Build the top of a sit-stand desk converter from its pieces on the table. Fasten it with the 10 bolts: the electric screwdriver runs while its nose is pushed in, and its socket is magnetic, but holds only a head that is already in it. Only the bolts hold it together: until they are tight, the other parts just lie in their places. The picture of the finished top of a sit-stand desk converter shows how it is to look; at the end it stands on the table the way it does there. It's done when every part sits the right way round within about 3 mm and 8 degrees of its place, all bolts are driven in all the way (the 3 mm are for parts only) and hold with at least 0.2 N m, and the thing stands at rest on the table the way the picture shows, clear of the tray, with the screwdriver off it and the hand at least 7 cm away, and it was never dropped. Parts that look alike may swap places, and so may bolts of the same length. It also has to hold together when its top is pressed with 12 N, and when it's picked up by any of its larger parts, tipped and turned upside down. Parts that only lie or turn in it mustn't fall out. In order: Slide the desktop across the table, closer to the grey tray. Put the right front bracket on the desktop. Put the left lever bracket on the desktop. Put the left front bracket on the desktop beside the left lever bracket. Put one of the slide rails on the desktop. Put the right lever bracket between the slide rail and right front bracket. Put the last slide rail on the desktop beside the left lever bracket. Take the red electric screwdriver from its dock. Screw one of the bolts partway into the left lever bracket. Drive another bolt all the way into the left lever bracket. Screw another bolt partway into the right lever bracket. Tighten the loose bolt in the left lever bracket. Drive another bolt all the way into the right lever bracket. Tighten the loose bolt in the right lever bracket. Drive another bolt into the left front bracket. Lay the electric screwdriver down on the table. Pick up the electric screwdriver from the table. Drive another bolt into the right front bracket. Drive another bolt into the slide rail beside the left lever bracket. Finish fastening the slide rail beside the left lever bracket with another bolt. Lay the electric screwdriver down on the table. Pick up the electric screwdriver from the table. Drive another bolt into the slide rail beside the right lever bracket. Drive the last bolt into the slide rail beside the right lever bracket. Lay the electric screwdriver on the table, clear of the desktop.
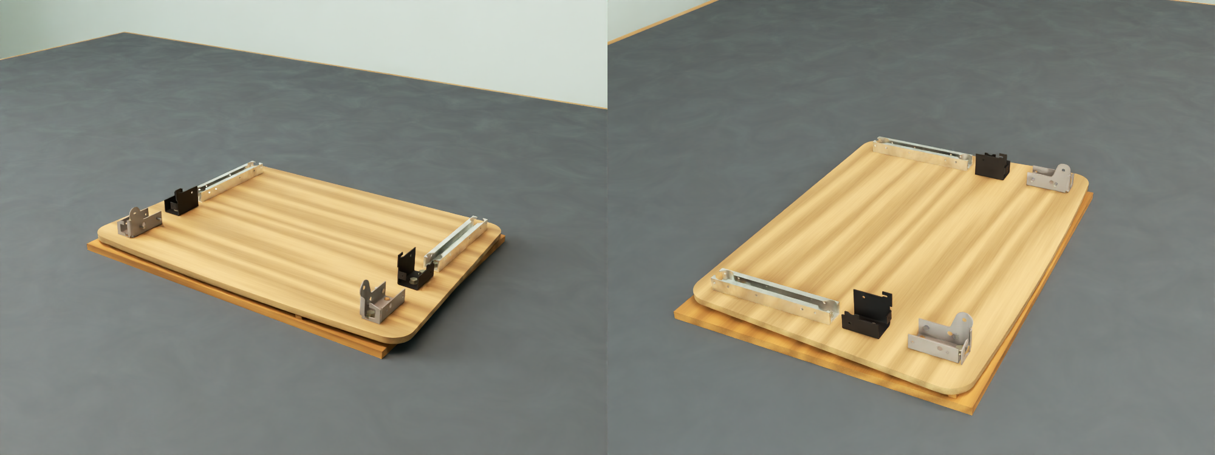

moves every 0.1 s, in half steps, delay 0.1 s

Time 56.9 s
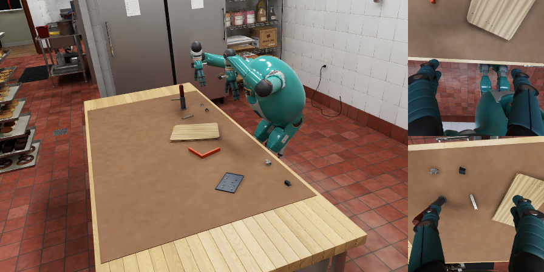C527 R477664786500600500535500406126t500425646i512574647m488574647e478639852 L527663709500600500465500594126t500575645i512426647m488426647e567640656

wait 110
R500496500 L500496500
R500482500e503484500 L500484500e501484501
R503464500499500501500e507464501 L501466501499500501500e506466503
R503454500e510452504 L501456501e510454504
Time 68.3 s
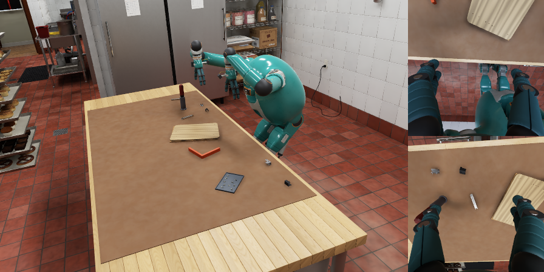C527 R477659785499600499535500406126t500425646i512574647m488574647e478634852 L527659709499600500465500594126t500575645i512426647m488426647e567636656

R501460501e510458501 L503458500e508458503
R499468501 L500466500e506466503
R497492500501500499500 L497490500501500499500
hold
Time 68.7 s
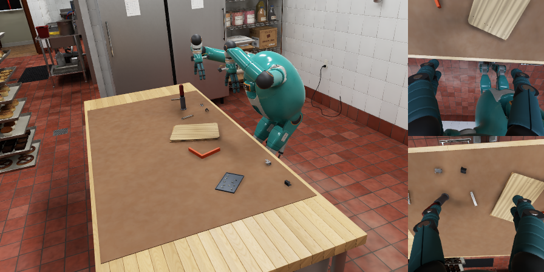C527 R477653786500600500535500406126t500425646i512574647m488574647e480627853 L527653709499600500465500594126t500575645i512426647m488426647e569629657

R499504499 L499504499
hold
hold
hold
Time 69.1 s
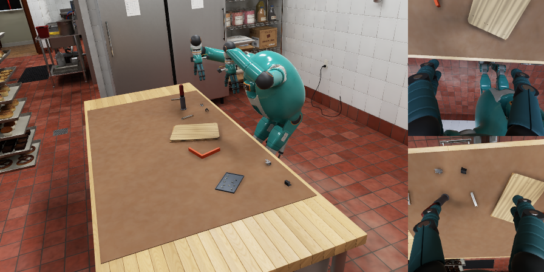C527 R477653786500600500535500406126t500425646i512574647m488574647e480628853 L527653709500600500465500594126t500575645i512426647m488426647e568630657

hold
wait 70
R497508514e504498518 L487506501501502501500e499498501
R495520534e512494545 L469516503500504503500e493494504
R492536557e522488575 L448528507499506507500e489488509
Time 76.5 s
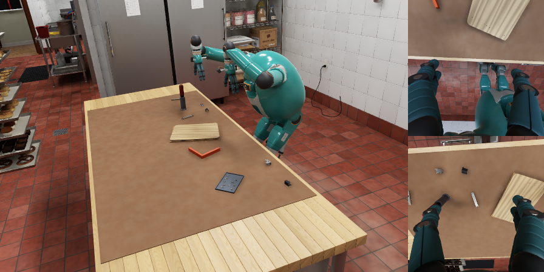C527 R477655789500600500535500406126t500425646i512574647m488574647e481627857 L524655709499600500466499594126t500575645i512426647m488426647e568629657

R488548575e533482595 L431540510499510510500e487484510
R488558586 L421548512499512510500e473498513
R488558589e541510595 L415548512500512511500
R486558591 L412548509499512513500
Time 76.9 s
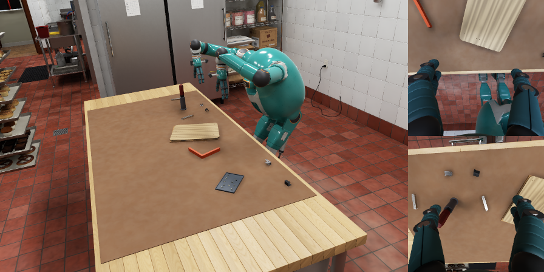C527 R474667807500600500535500406126t500425646i512574647m488574647e489627878 L507664711492600500474498597126t500575645i512426647m488426647e562629660

R485552589 L412546509500510514500
R486560591 L414554510499510513500
R486556591e558508569 L411548510497512514500
R488558589 L411548510499512513500e453530521
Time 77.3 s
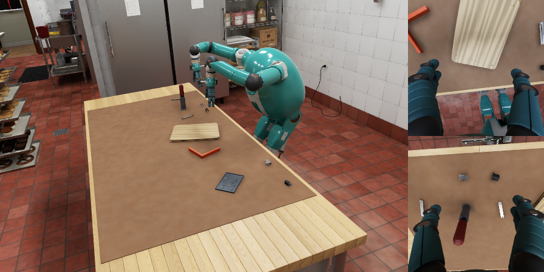C527 R471680827500600500535500406126t500425646i512574647m488574647e501628895 L488675713483599500483497598126t500575645i512426647m488426647e552636665

R488558589e561500552 L412548509497512511500
R486546582 L412536509497512514500
R488544575 L414542510497510514500
R492542559 L412552509496510513500
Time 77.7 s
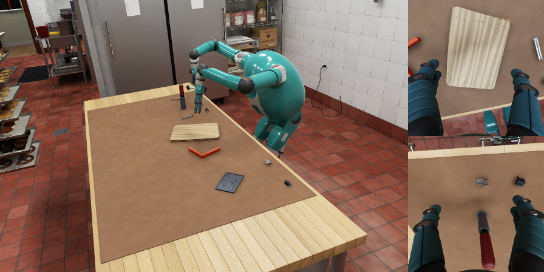C527 R469691845500600500535500406126t500425646i512574647m488574647e513627905 L469685715475597500491498600126t500575645i512426647m488426647e543641672

R492528542 L410548509496512513500
R496516524 L411550510499512513500
L412550512497510514500
L412550509496510513500
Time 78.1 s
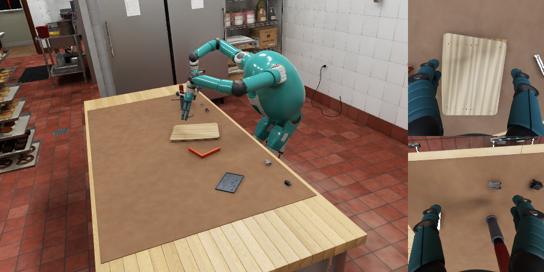C527 R468695851500600500535500406126t500425646i512574647m488574647e516626907 L449695718467594500500500600126t500575645i512426647m488426647e534647682

L412550512496510513500
L421546512496510513500
L432542509496508510500
L451534504497506508500
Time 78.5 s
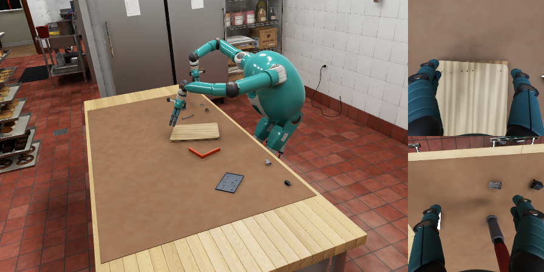C527 R468695851500600500535500406126t500425646i512574647m488574647e516626907 L432705720460592500507503600126t500575645i512426647m488426647e526652696

L469528503
L484520501500502503500
hold
hold
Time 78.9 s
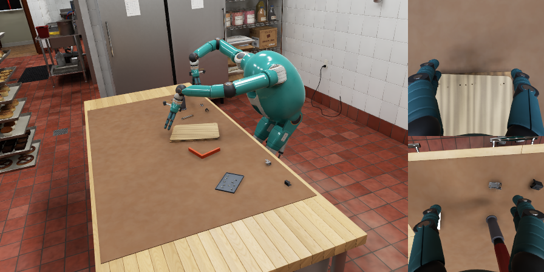C527 R468695851500600500535500406126t500425646i512574647m488574647e516626907 L427709720458591501509504599126t500575645i512426647m488426647e524654700

hold
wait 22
L500502500
L497512500
L494522500
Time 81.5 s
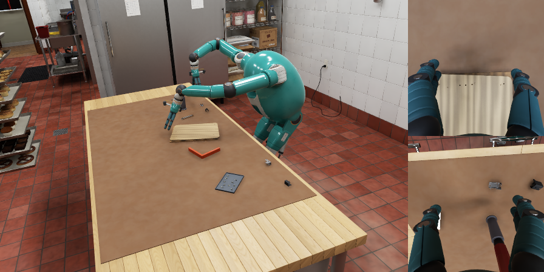C527 R468695851500600500535500406126t500425646i512574647m488574647e516626907 L427710720458591501509504599126t500575645i512426647m488426647e524655700

L492534500500498500500
L492542500
L496542501
L499536499499500501500
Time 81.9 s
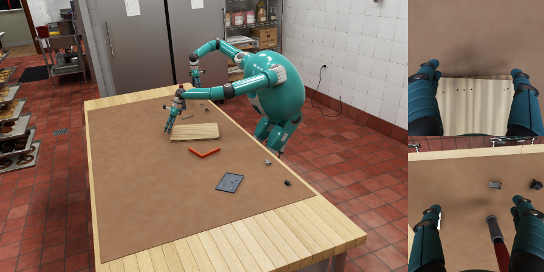C527 R468695851500600500535500406126t500425646i512574647m488574647e516626907 L426717720458591500508504600126t500575645i512426647m488426647e523659704

L500528500
L500518500
L507508499
L516504496
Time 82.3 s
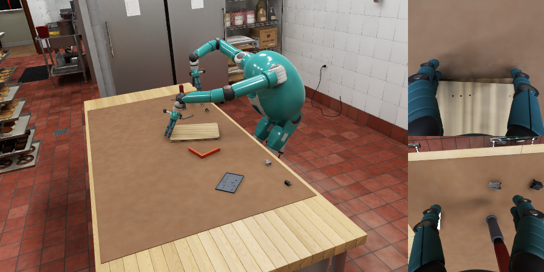C527 R468695851500600500535500406126t500425646i512574647m488574647e516626907 L426723720457590500508504600126t500575645i512426647m488426647e524661704

L523502489
L527502484
L532502481
L535502479
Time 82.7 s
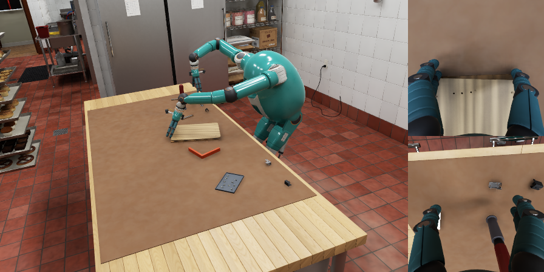C527 R468695851500600500535500406126t500425646i512574647m488574647e516626907 L430723718457590500509504599126t500575645i512426647m488427647e527661695

L535504479
L535504479m500498499
L534504477
L534504477
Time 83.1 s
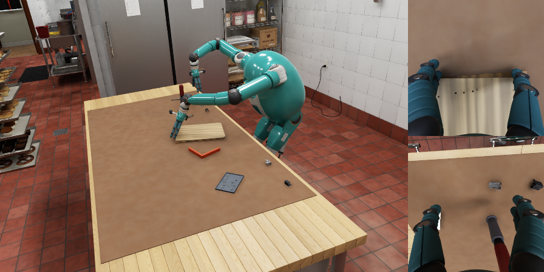C527 R468695851500600500535500406126t500425646i512574647m488574647e516626907 L437723714457590500508504600126t500576645i512426647m488426647e532662686

L532502479
L532502479t500498501
L532502479
L532502479t500497501m500501500
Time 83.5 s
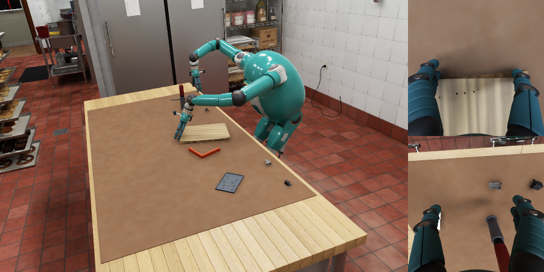C527 R468695851500600500535500406126t500425646i512574647m488574647e516626907 L444723710457590500508504600126t500577645i512426647m488425646e538661679

L532502479
L534502477
L534502477
L532502479t500498501
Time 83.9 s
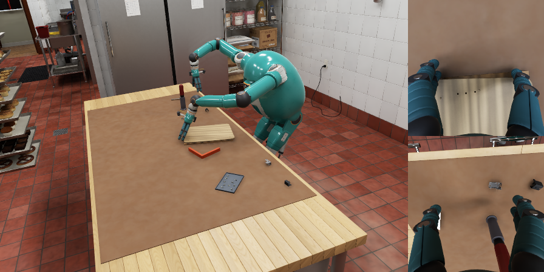C527 R468695851500600500535500406126t500425646i512574647m488574647e516626907 L450723705457590500508504600126t500575645i512426647m488426646e543661673

L532502479
L531502480
L528502480
L525502483
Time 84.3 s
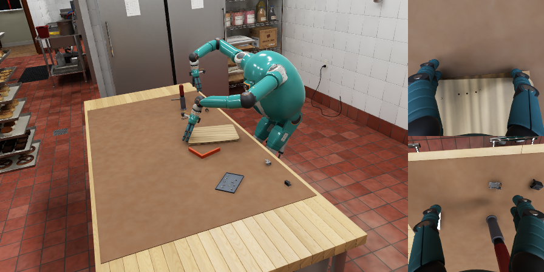C527 R468695851500600500535500406126t500425646i512574647m488574647e516626907 L456723701457590500508504600126t500575645i512426647m488426646e549660668

L521504487
L513502490
L503494494
L496484496
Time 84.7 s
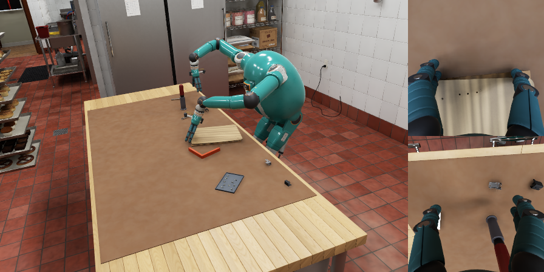C527 R468695851500600500535500406126t500425646i512574647m488574647e516626907 L460722699457590500508504600126t500575646i512426647m488426646e551660666

L493466499
L497452500t500501500
L500450500
L500456500
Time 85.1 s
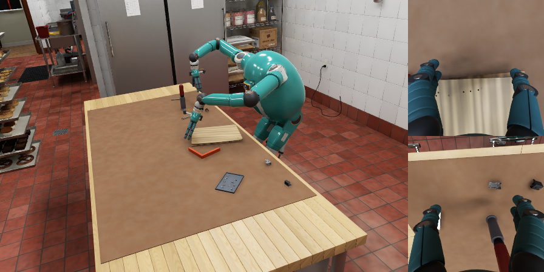C527 R468695851500600500535500406126t500425646i512574647m488574647e516626907 L459715699457590500508504600126t500574646i512426647m488426646e551655665

L500468500
L500478500
L500488500
hold
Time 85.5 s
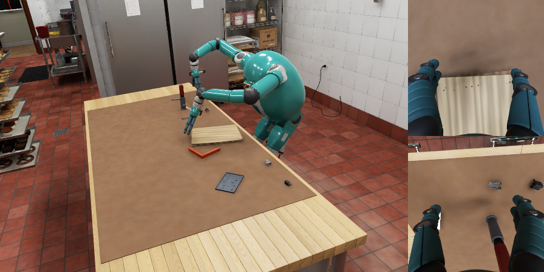C527 R468695851500600500535500406126t500425646i512574647m488574647e516626907 L459708699457590500508504600126t500575646i512426647m488426646e551653665

hold
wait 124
L508500494501498499500t500493499i500508500m500508500
L523498483503492497500t500488499i500512500m500513500
L541496467507484496500i500511500m500512500
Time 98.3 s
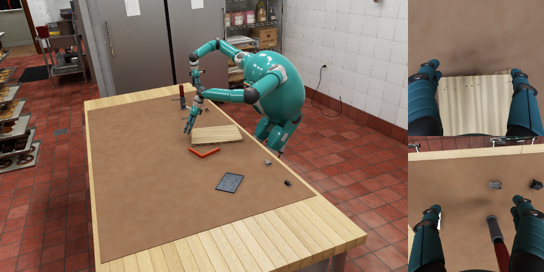C527 R468695851500600500535500406126t500425646i512574647m488574647e516626907 L460708698458591500507504600122t500570646i512431647m488432647e553652664

L559498449510476493500t500491500i500511500m500512500
L570498437511472491500t500493500i500511500m500512500
L576500435513470490500t500493500i500511500m500512500
L576498435513470490500t500494500i500511500m500512500
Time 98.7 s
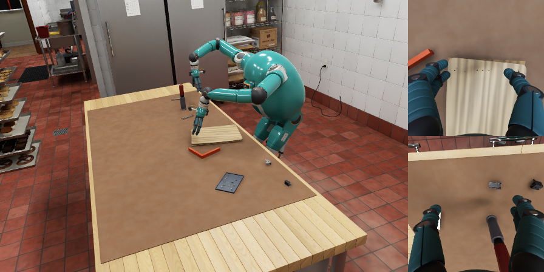C527 R468695851500600500535500406126t500425646i512574647m488574647e516626907 L474707686463593499489496599095t500559646i512446647m488447647e566650656

L577500436511470491500t500493500i500511500m500512500
L577500436511468491500t500492500i500511500m500512500
L577500436510468490500t500491500i500511500m500511500
L579500435510470490500t500491500i500510500m500505500
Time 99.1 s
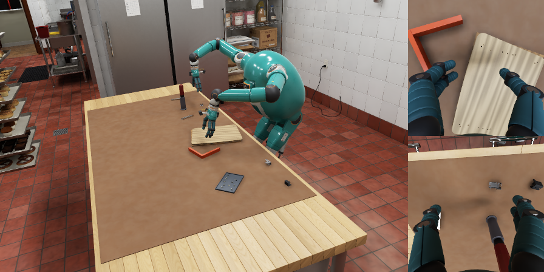C527 R468695851500600500535500406126t500425646i512574647m488574647e516626907 L491707672469595499465489593073t500550646i512459647m488462647e582645651

L579500435510470490500t500491500i500505500m500504500
L577500436510468490500t500491500i500504500
L576498435508468489500t500499500
L576498435507468490500t500490498i500510498m500509498
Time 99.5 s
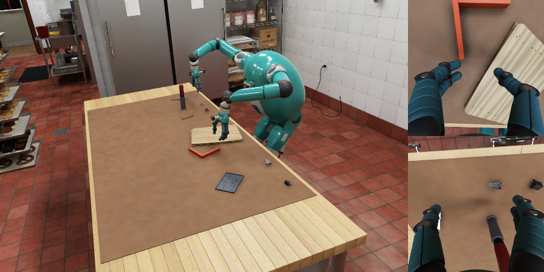C527 R468695851500600500535500406126t500425646i512574647m488574647e516626907 L508707658476597500443486581056t500539646i512466647m488466647e597638649

L579500435507468490500t500480496i500517496m500516497
L579502435507468490500t500478495i500516496m500516496
L579500435506468491500t500503501i500492501m500493501
L579500435504466490500i500487503
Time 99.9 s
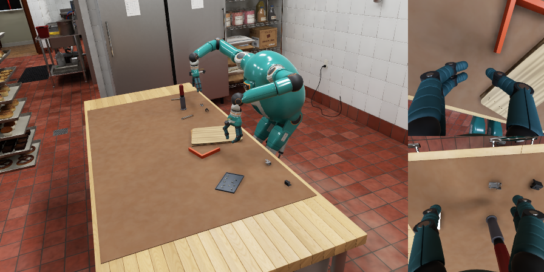C527 R468695851500600500535500406126t500425646i512574647m488574647e516626907 L526707643483598500424487564023t500521642i512481644m488481644e609630651

L579500435504466490500t500512503
L576500435504468490500m500495501
L577502436504468490500
L580502436501468490500
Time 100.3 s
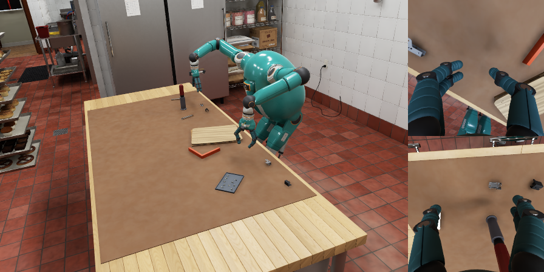C527 R468695851500600500535500406126t500425646i512574647m488574647e516626907 L543707629490599500410491543049t500534645i512468647m488468646e616624654

L577502436501468490500
L573502440501468490500
L565500446501472493500
L552500456501478493500
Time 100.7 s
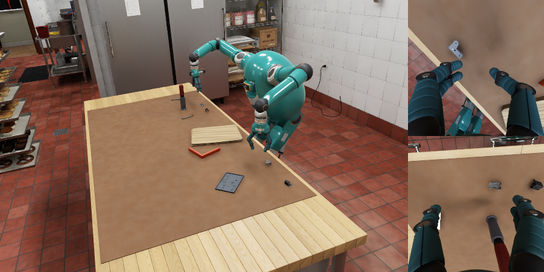C527 R468695851500600500535500406126t500425646i512574647m488574647e516626907 L560708615497600500402497519049t500534645i512468647m488467647e619621656

L538498467500484494500
L525500480500490497500
hold
hold
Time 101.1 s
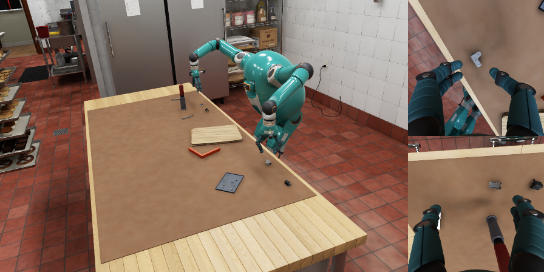C527 R468695851500600500535500406126t500425646i512574647m488574647e516626907 L567708609499600500400499509049t500534645i512468647m488467647e619621656

hold
hold
hold
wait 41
L501506501500488500500
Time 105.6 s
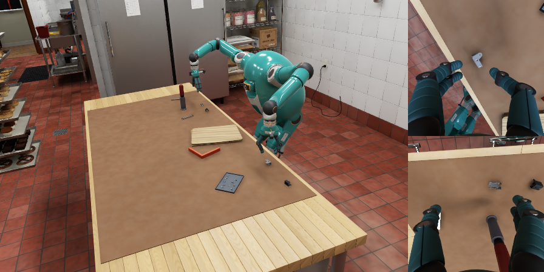C527 R468695851500600500535500406126t500425646i512574647m488574647e516626907 L567708609499600500400499509049t500534645i512468647m488467647e619621656

L504516507500468500500
L506528514501448499500
L507536518501432499500
L507542516499438499500
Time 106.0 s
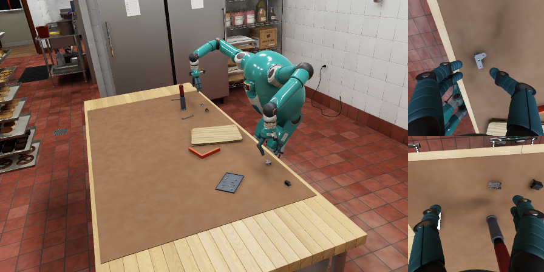C527 R468695851500600500535500406126t500425646i512574647m488574647e516626907 L568713612500600501404500473049t500534645i512468647m488467647e619622656

L506546511499456499500
L503540506500476500500
L500532503500490500500
L499518501
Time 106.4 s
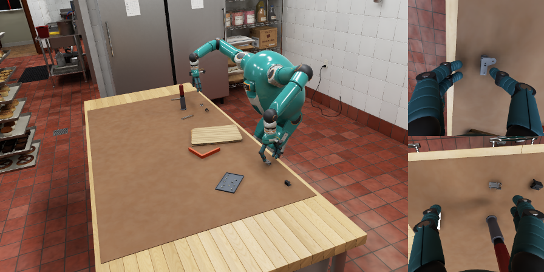C527 R468695851500600500535500406126t500425646i512574647m488574647e516626907 L569722613500600500412500452049t500534645i512468647m488467647e618624654

hold
L500502500
hold
L500500500
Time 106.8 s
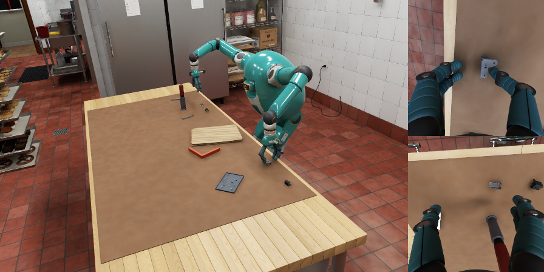C527 R468695851500600500535500406126t500425646i512574647m488574647e516626907 L569723613500600500412500452049t500534645i512468647m488467647e617625654

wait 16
L503500500
L506500503
L510498504501502501500
L513496504
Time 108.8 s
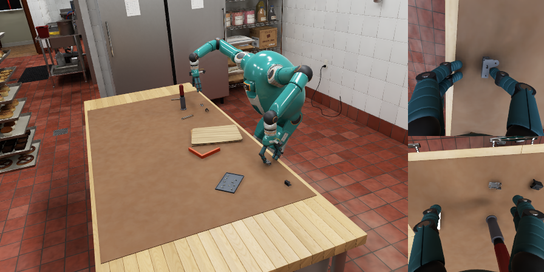C527 R468695851500600500535500406126t500425646i512574647m488574647e516626907 L570723614500600501412500453049t500534645i512468647m488467647e618624655

L513494504499500501500
L511492506
L510494507
L509496506
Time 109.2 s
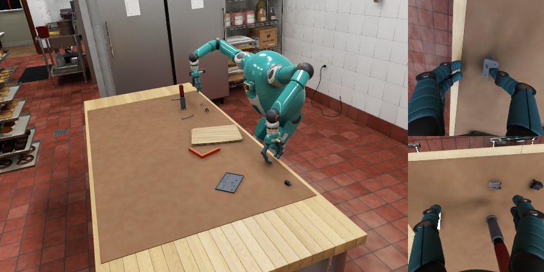C527 R468695851500600500535500406126t500425646i512574647m488574647e516626907 L573721615499600500412499453049t500534645i512468647m488467647e619621656

L507498504
L506498503
L504496501
L500494500
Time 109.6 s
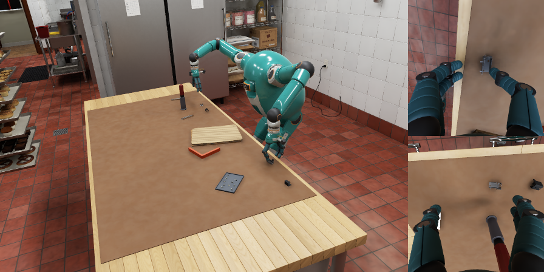C527 R468695851500600500535500406126t500425646i512574647m488574647e516626907 L574721616499600500412499453049t500534645i512468647m488467647e620619657

L500492500
L500490500
hold
hold
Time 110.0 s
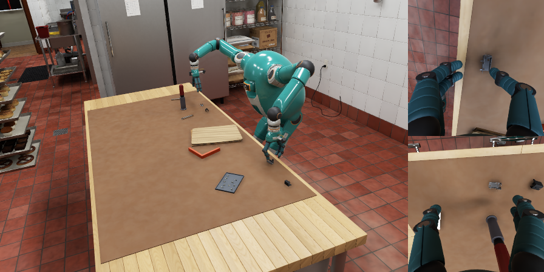C527 R468695851500600500535500406126t500425646i512574647m488574647e516626907 L574719616499600500412499453049t500534645i512468647m488467647e620619657

hold
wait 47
L499496499500496500500t500495500i500505500m500505500
L499484499500484500500
L497478497500466500500t500495500i500505500m500505500
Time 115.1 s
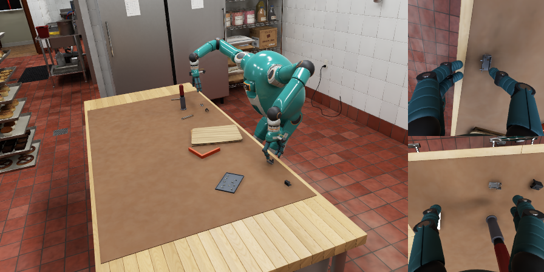C527 R468695851500600500535500406126t500425646i512574647m488574647e516626907 L574718616499600500415499448043t500531645i512471647m488470647e621618658

L497486497500444500500t500495500i500505500m500505500
L497494497500426500500t500498500i500502500m500502500
L497498497501416499500t500490497i500508498m500508498
L496500496500412500500t500482494i500514496m500513496
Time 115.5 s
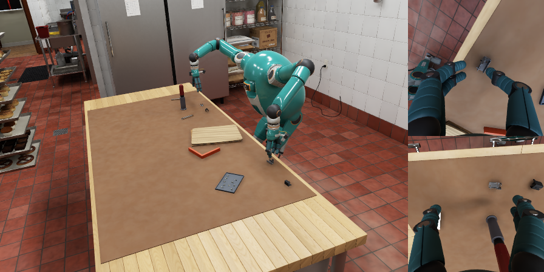C527 R468695851500600500535500406126t500425646i512574647m488574647e516626907 L573715615500600500451500413033t500525645i512476646m488475646e620617658

L496502496500410500500t500483494i500514496m500513496
L494500497500412500500t500507503i500496502m500496502
L496500499500412500500t500513505e501506499
L496500499500410500500
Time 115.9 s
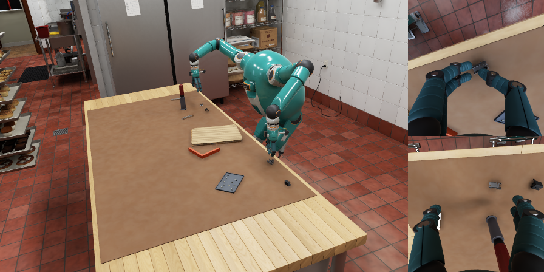C527 R468695851500600500535500406126t500425646i512574647m488574647e516626907 L572716614500600500517500401024t500521644i512480646m488479646e620618657

L494500497501410501500
L496500496500412500500i500498500
L497502497500412500500
L496500499500410500500
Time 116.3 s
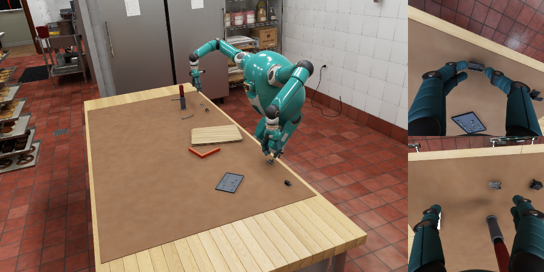C527 R468695851500600500535500406126t500425646i512574647m488574647e516626907 L571716614499600500574500433032t500525646i512476647m488476647e619619657

L494500497500410500500
L494500497500412500500
L496500496500412500500
L496500496500414500500
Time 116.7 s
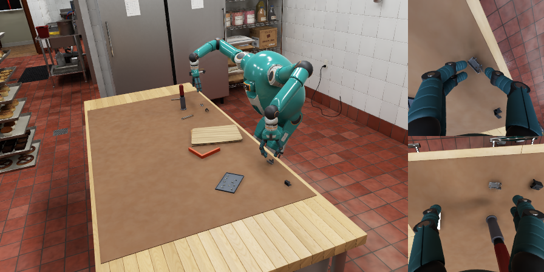C527 R468695851500600500535500406126t500425646i512574647m488574647e516626907 L570716613500600499600500494032t500525646i512476647m488476647e618619657

L497502497500416500500
L499506499500430500500
L497510500500460500500
L497514500500482500500
